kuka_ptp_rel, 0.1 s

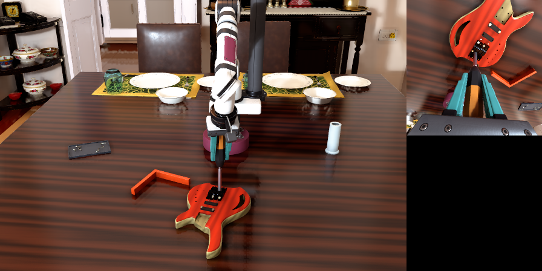R joints 0 36 89 -29 88 146, 368 -16 907, -33 -6 -94, 17 -98 0, 27. Camera 1430 4 1467, -90 -6 -42, -6 100 -1

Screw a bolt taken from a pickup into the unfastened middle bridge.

GRIP(17.2)
